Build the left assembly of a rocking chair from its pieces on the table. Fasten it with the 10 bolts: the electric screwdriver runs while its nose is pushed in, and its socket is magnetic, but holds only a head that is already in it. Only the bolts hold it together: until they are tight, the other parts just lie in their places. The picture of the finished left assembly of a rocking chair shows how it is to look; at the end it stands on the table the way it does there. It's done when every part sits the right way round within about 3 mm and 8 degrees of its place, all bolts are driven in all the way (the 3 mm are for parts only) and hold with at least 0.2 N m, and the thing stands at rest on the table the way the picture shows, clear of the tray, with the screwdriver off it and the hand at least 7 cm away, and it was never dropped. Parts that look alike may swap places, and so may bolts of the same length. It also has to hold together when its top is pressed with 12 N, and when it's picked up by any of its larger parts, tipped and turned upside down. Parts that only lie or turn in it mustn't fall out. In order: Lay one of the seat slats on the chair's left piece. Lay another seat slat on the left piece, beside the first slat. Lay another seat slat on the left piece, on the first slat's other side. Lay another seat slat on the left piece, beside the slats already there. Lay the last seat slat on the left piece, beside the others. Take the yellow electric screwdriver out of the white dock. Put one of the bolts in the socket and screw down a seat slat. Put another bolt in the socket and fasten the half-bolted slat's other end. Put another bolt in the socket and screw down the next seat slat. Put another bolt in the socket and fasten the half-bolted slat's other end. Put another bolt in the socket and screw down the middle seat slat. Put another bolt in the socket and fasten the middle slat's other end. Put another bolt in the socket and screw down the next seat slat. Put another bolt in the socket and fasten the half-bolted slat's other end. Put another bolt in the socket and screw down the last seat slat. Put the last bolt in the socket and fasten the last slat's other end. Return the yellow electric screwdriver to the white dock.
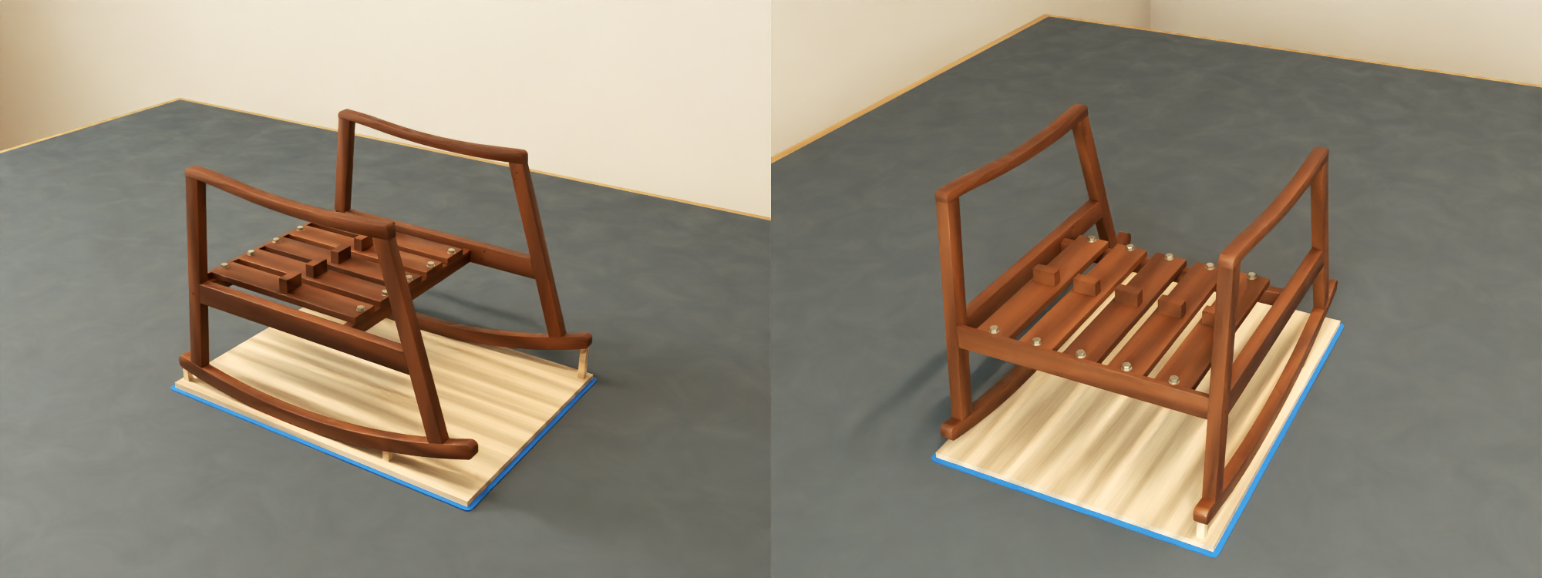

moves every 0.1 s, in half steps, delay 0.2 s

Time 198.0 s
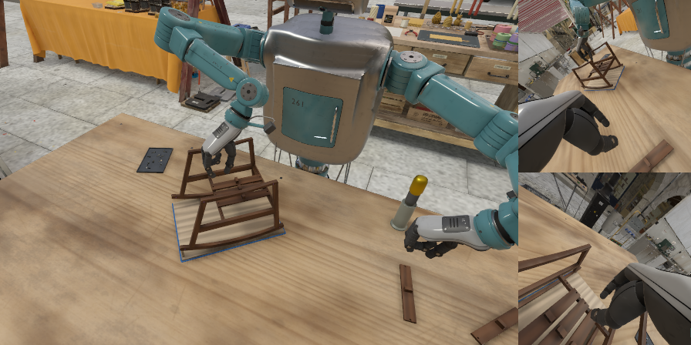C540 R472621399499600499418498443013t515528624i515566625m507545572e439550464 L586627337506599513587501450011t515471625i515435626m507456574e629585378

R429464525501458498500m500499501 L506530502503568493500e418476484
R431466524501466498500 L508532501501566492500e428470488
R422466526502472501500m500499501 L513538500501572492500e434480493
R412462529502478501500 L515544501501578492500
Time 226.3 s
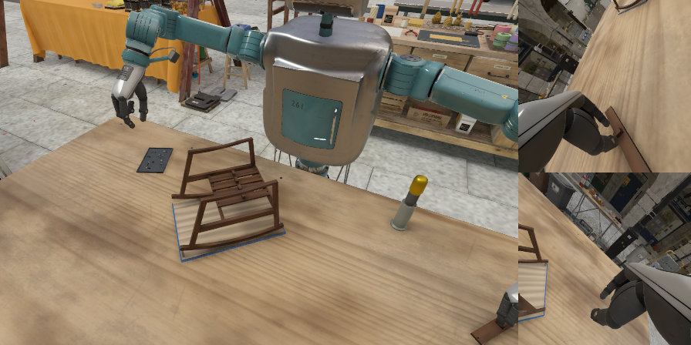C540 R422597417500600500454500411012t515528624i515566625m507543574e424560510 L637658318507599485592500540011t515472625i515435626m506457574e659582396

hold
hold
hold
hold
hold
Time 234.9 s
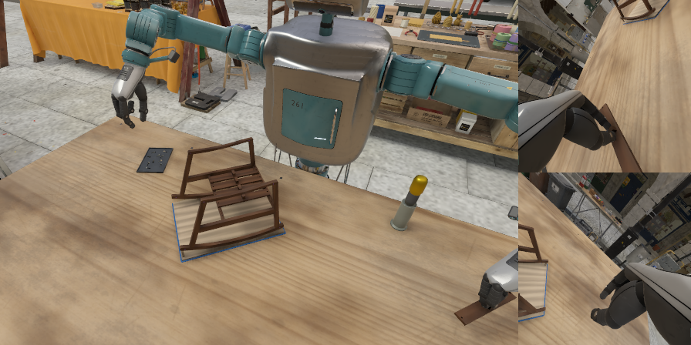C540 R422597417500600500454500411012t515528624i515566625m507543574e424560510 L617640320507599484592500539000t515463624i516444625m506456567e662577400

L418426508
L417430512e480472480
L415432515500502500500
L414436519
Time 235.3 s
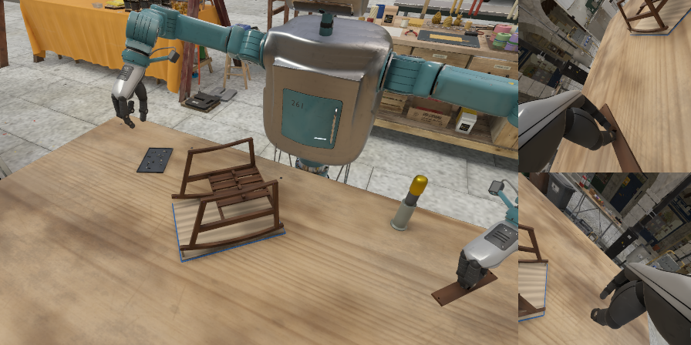C540 R422597417500600500454500411012t515528624i515566625m507543574e424560510 L600625323507599484592500539000t515463624i516444625m506456567e659573397

L412444523
L409448528e466468477
Re500504500 L406454533499502502500
L406458540e460466476
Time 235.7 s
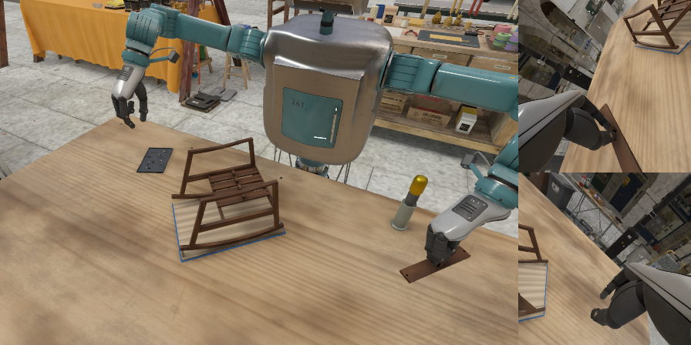C540 R422597417500600500454501411012t515528624i515566625m507543574e424559511 L581613328507599484592499538000t515463624i516444625m506456567e652567392

Re498512499 L408466540502502501500
L407460544e454456481
L413478551
L409472549500502500500
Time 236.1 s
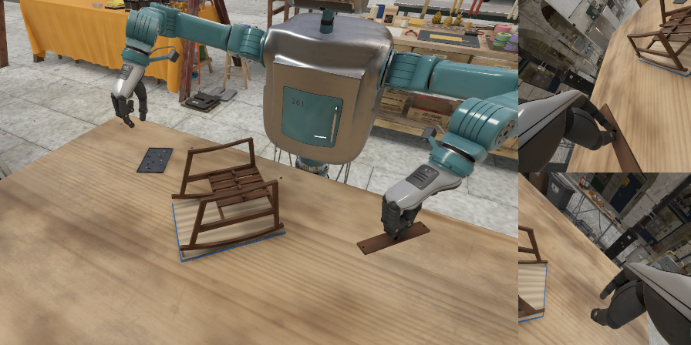C540 R422597417500600501454501411012t515528624i515566625m507543574e424560510 L561605337506599485593500537000t515463624i516444625m506456567e643561386

L411482554500502500500
L412488559e440466484
L411492561
L412494563500502500500
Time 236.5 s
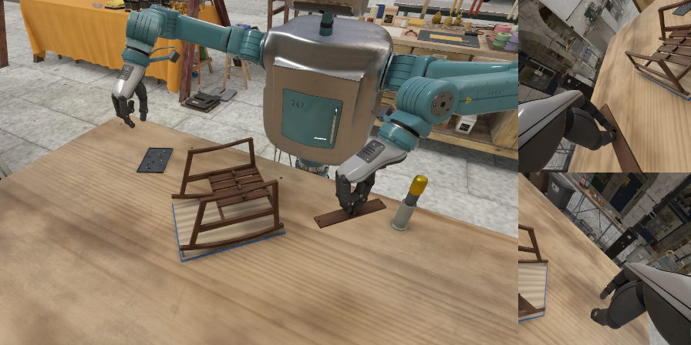C540 R422597417500600500454500411012t515528624i515566625m507543574e424560510 L542600348506599484593500536000t515463624i516444625m506456567e632554383

L415498562e428472492
Re500502500 L413502561499502502500
L410504563
L412504563
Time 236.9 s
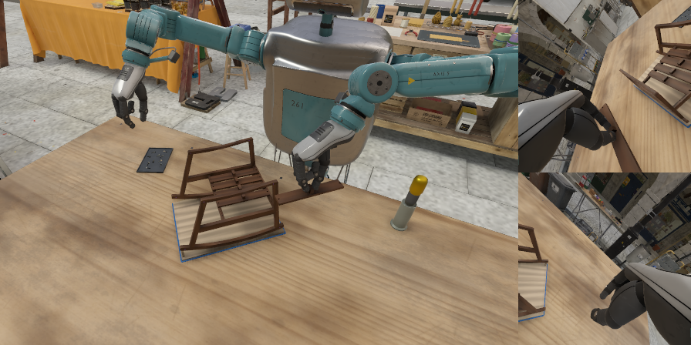C540 R422597417500600500454501411012t515528624i515566625m507543574e424561510 L524600361507598484593500536000t515463624i516444625m506456567e616547381

L415512562
L416520560500502500500
L418530559e410498511
L429548553
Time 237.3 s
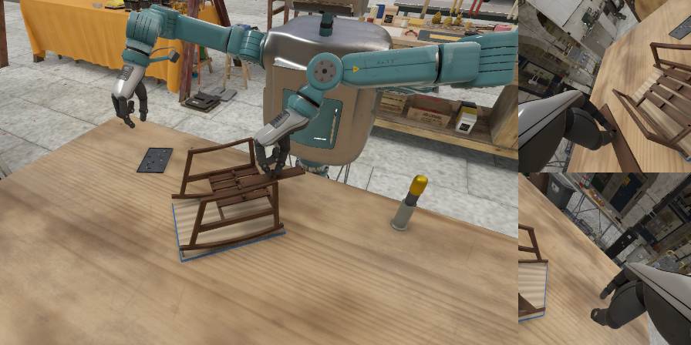C540 R422597417500600500454500411012t515528624i515566625m507543574e424560510 L505602375506599484594500535000t515463624i516444625m506456567e597545381

L447570540
L471592521
L489598507e472544490
L498588499
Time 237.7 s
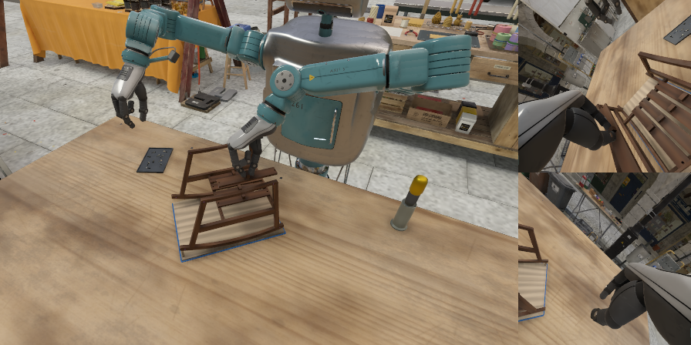C540 R422597417500600500454500411012t515528624i515566625m507543574e424560510 L494616383506598484594500535000t515463624i516444625m506456567e583550382

L500570500
L500552500
L500534500
L501518498
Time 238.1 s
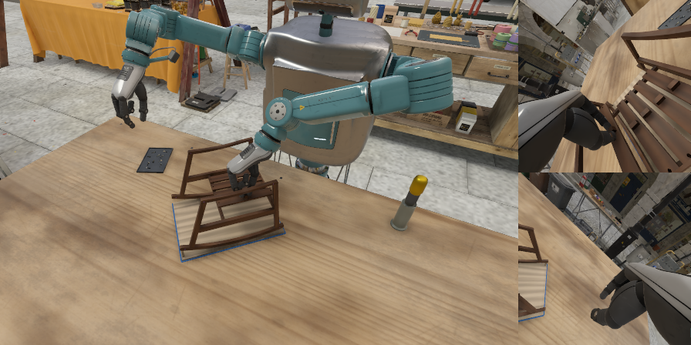C540 R422597417500600500454500411012t515528624i515566625m507543574e424560510 L494632383506598484594500534000t515463624i516444625m506456567e579558380

L500510500
hold
hold
hold
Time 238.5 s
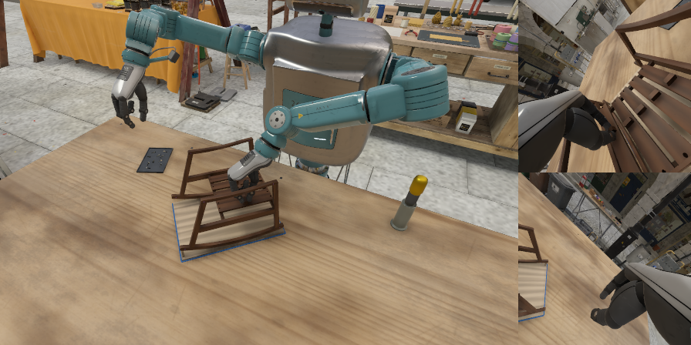C540 R422597417500600500454500411012t515528624i515566625m507543574e424560510 L493635383506598484594500535000t515463624i516444625m506456567e579560380

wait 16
L503502499
L503506499502500501500
L504510500
L504510500501498503500
L503510499
L500508500
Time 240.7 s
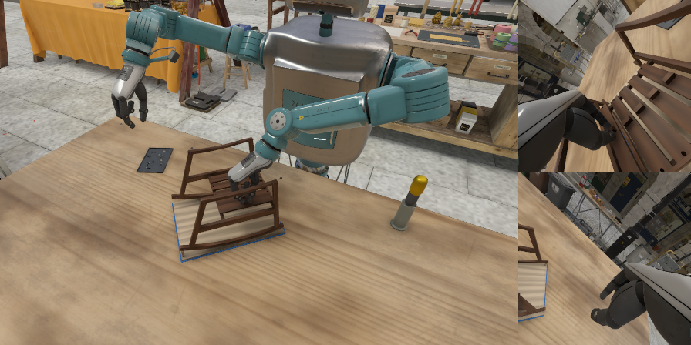C540 R422597417500600500454500411012t515528624i515566625m507543574e424560510 L494636383506599485594500535000t515463624i516444625m506456567e580561379

L500506500
L500506500e497496503
L502504501
L501502503
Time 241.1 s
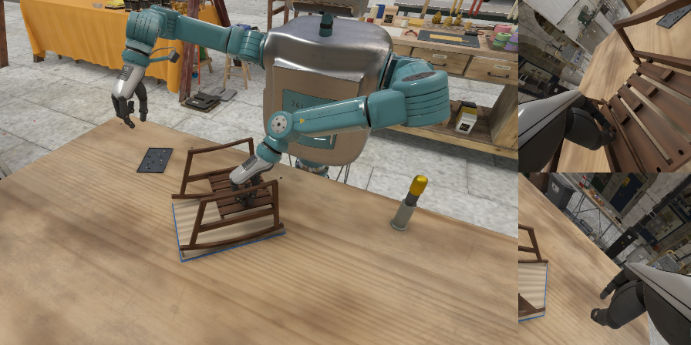C540 R422597417500600500454500411012t515528624i515566625m507543574e424560510 L494638383505599485594501535000t515463624i516444625m506456567e580562379

L501504503
L502502501
hold
hold
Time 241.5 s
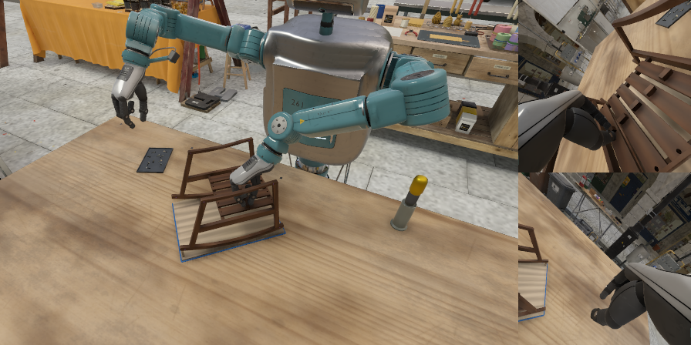C540 R422597417500600500454500411012t515528624i515566625m507543574e424559511 L495638383505599485594501535000t515462624i516444625m506456567e580561380

Lt501495499
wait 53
Li501507498
hold
hold
hold
Lm500499500
hold
hold
hold
hold
hold
hold
hold
hold
hold
hold
hold
hold
hold
hold
hold
hold
hold
hold
hold
hold
hold
hold
hold
hold
hold
hold
hold
Lt500496499
hold
hold
hold
hold
hold
hold
hold
hold
hold
hold
hold
hold
hold
hold
hold
hold
hold
hold
hold
hold
hold
hold
hold
hold
hold
hold
hold
hold
hold
hold
hold
hold
hold
hold
hold
hold
hold
hold
Lt501496499
hold
hold
hold
hold
hold
hold
hold
hold
hold
hold
hold
hold
hold
hold
hold
hold
hold
hold
hold
hold
hold
hold
Lt500498499i500503499
Lt500501500i500499500
hold
Lt500502500i500498500
Lt500503500i500498500
Lt500504500i499496500
Lt500504500i499495500m500500502
Lt500504500i499495500m500499503
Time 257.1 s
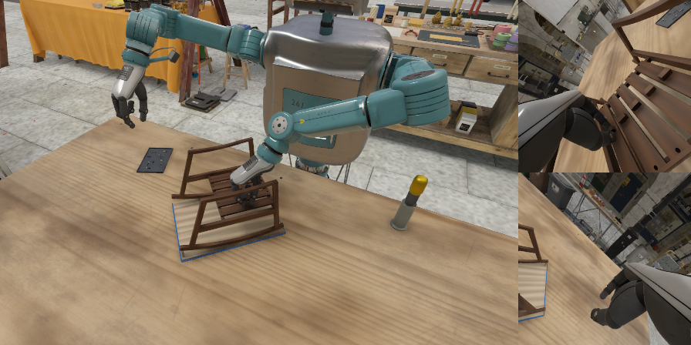C540 R422597417500600500454500411012t515528624i515566625m507543574e424559511 L495638383505599485594501535001t515465624i516442626m506455567e580561379

Lm500499503
Lm500500502
Lt500506500i499495500m500500502
Li499494499m500500502
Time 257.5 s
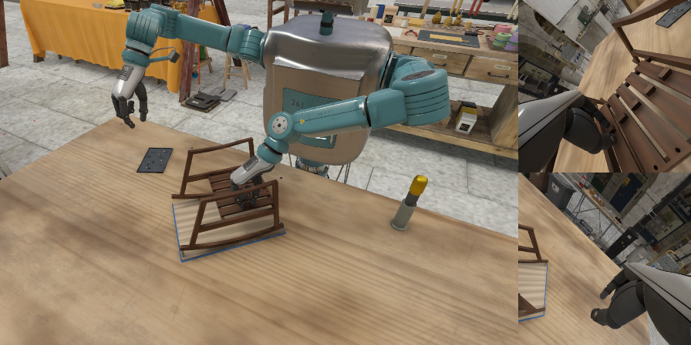C540 R422597417500600500454500411012t515528624i515566625m507543574e424559511 L495638383505599485594501535008t515468624i515437625m506455570e580561379

Lt500506500i499496500
Li500501500m500500501
Lt501502500m500501501
L500498500
L500484500t501500500m500501501
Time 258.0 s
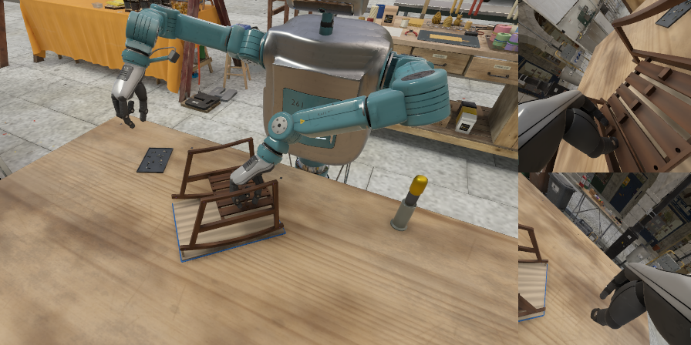C540 R422597417500600500454500411012t515528624i515566625m507543574e424559511 L495638383505599485594501535015t515474624i515433625m507455572e580561379

L503464499t500501500i500498500m500501501
L503438499498498499500i500497500
L502414501495494496500t499500500m500500501
L504400500493490495500t500505500i500494500e505432521
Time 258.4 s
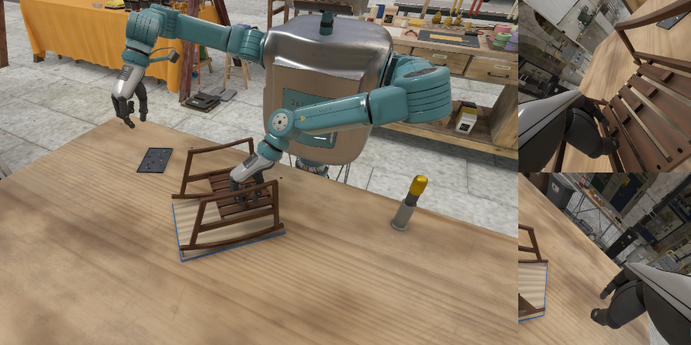C540 R422597417500600500454500411012t515528624i515566625m507543574e424559511 L495633383505599485593501535015t515475624i515434625m507456573e581557380

Re500504500 L513398494491490495500t500501500i500498500
L533412480491490495500t500506500i500494500e530442517
L559442467490488492500t500502500i500497500
L576452456488486491500t500506500i500494500
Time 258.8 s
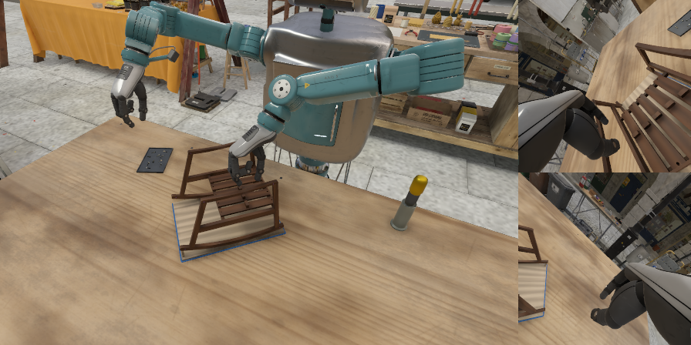C540 R422597417500600500454500411012t515528624i515566625m507543574e424560510 L497613383509598480591500541020t515478624i515429625m507456574e585545384

L589470456486484491500i500495500
L588482452487482489500t500506500i500495500e560478505
L586490447486480486500t500503500i500496500
L585492449485478484500t500505500i500496500
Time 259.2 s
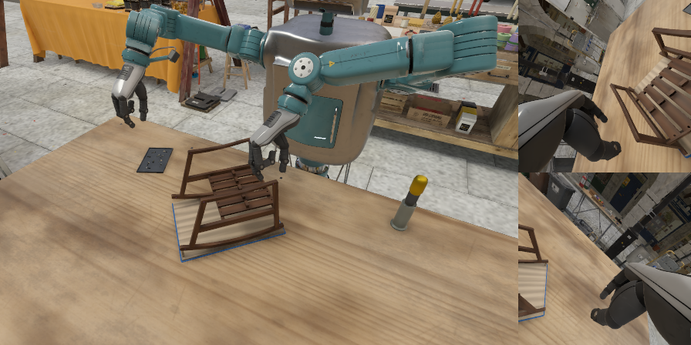C540 R422597417500600500454500411012t515528624i515566625m507543574e424560510 L514604373517595473586499551029t515483624i515423625m507456574e598539384

L587494451483476483500
L590498453483474483500t500505500i500496500e531486509
L592502453484472481500t500505500i500498500
L592502453483470477500t500505500i500496500
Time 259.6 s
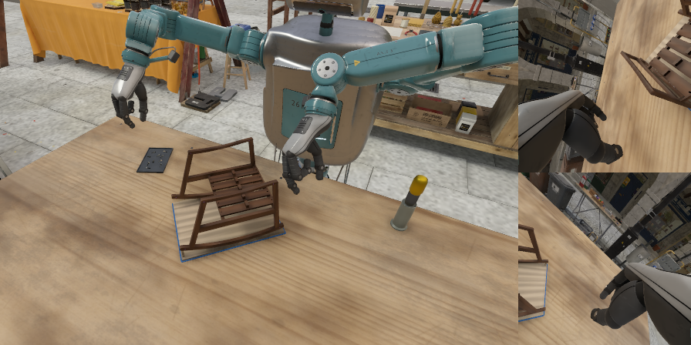C540 R422597417500600500454500411012t515528624i515566625m507543574e424560510 L533602362532589466577497564036t515488624i515418625m507456574e607536386

L591504451482470474500t500504500e516508497
L589504450484468475500t500504500i500495500
L591506451484468473500t500504500i500495500
L592506453485468471500t500504500i500495500e511524487
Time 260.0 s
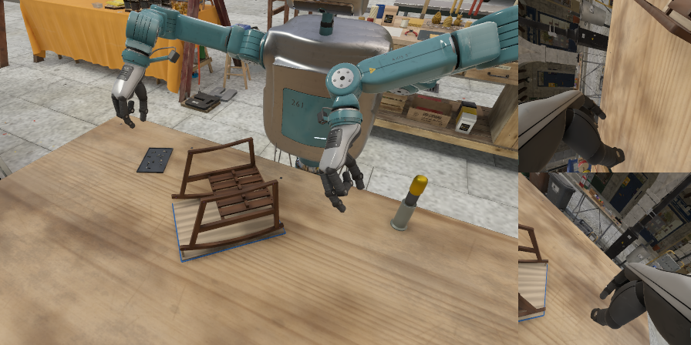C540 R422597417500600500454500411012t515528624i515566625m507543574e424560510 L553603352553578465560495579043t515493624i515414625m507456574e612537386

L593510456488468470500t500508500i500492500
L593510456490468471500t500512500i500490500
L594508458492470471500t500514499i500487499
L598506462493470472500
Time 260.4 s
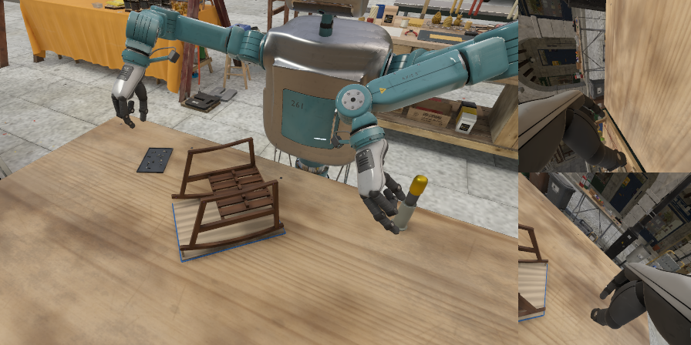C540 R422597417500600500454500411012t515528624i515566625m507543574e424561510 L574604342574562474539493592055t515501624i515406625m507456574e614541383

L599508464496472471500
L599510469497474473500
L598510471496476475500
L599510475498476478500e537536492
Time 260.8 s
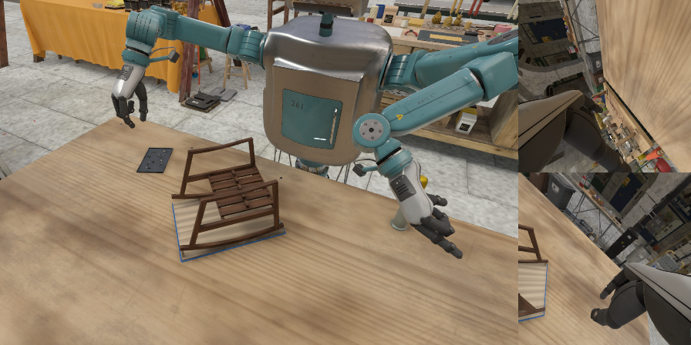C540 R422597417500600500454500411012t515528624i515566625m507543574e424561510 L595605334589544489517491598071t515512623i515396624m507456574e618545382

L599512479499478478500e550548493
L602512483501482481500e558550498
L606512486503484482500e564552507
Re500502500 L607512489502484484500e568556513
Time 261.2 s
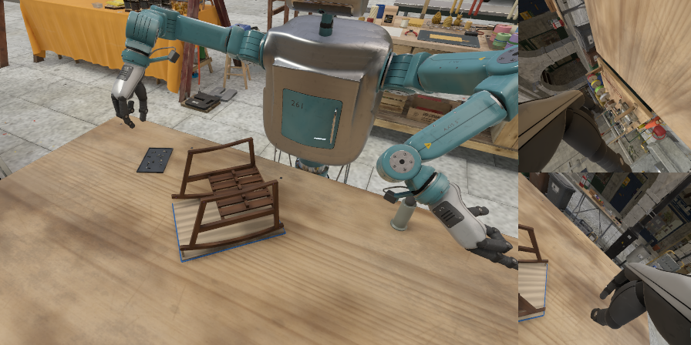C540 R422597417500600500454500411012t515528624i515566625m507543574e424559511 L617606330596529505498491600071t515512623i515396624m507456574e628554381

L602514489501486485500e570558518
Re502492501 L603508493500488487500e566550524
L602516495502490488500e560552527
L591510491501492492500
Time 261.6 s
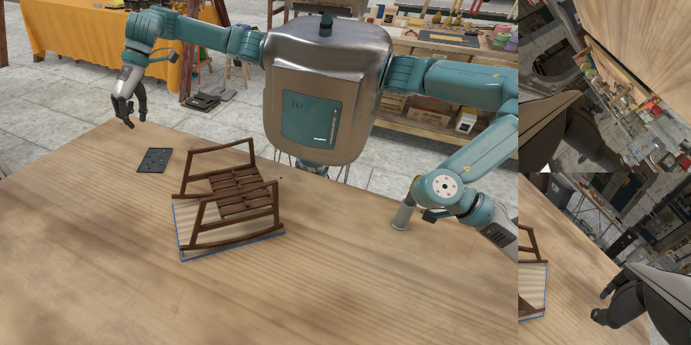C540 R422597417500600500454500411012t515528624i515566625m507543574e424561510 L639608328597519516486490599071t515512623i515396624m507456574e642566384

L575512494500494494500e538532523
L555506495500496494500
L541502498
L526500499501498498500
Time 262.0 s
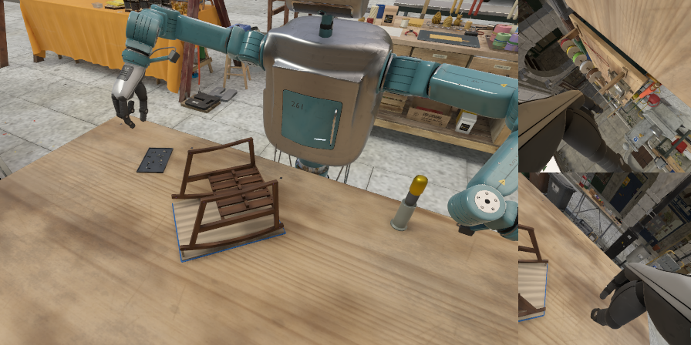C540 R422597417500600500454500411012t515528624i515566625m507543574e424561510 L657610327597513522479490597071t515512623i515397624m507456574e650573389

L515502499
hold
L503500499
hold
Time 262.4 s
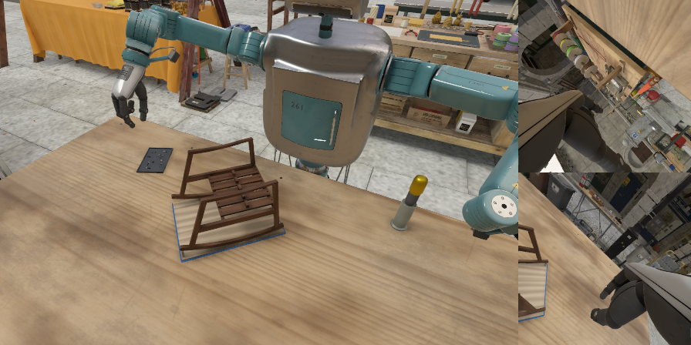C540 R422597417500600500454500411012t515528624i515566625m507543574e424560510 L662611326597511523478490597071t515512623i515397624m507456574e652573390

hold
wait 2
B500499500
B498493500
B495484500
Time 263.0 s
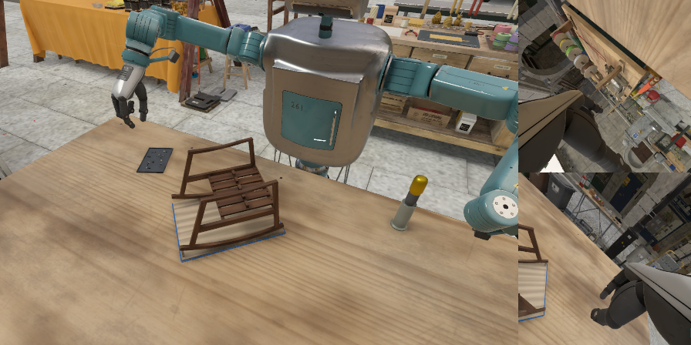C540 R422597417500600500454500411012t515528624i515566625m507543574e424560510 L662611326597511523478490597071t515512623i515397624m507456574e652573390

B493474500
B490464500
B488455500
B486448500
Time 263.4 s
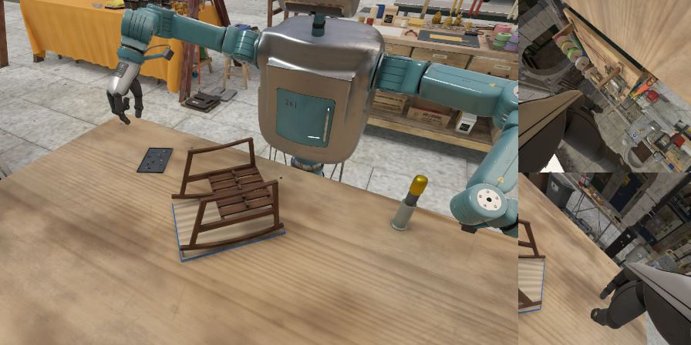C540 R414597424500600500454500411012t515528624i515566625m507543574e416560518 L655611334597511523478490597071t515512623i515397624m507456574e644573398

B484443500
B483439500
B482437500
B482436500
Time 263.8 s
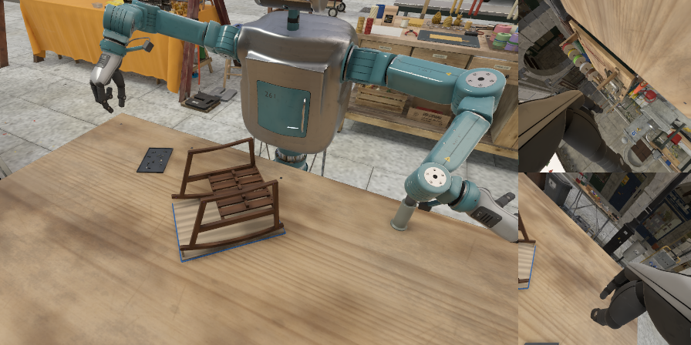C540 R395597441500600500454500411012t515528624i515566625m507543574e397560535 L636611351597511523478490597071t515512623i515397624m507456574e625573415

B482437500
B483439500
L500500500 B484443500
B486448500
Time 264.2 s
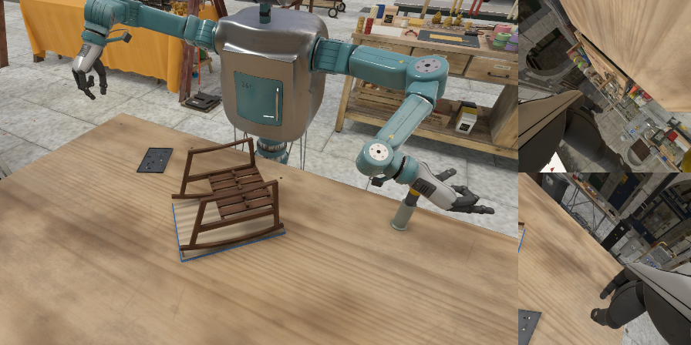C540 R374597461500600500454500411012t515528624i515566625m507543574e376560555 L614610371597511523478490597071t515512623i515397624m507456574e604573435

B488455500
B490463500
B492472500
B495482500
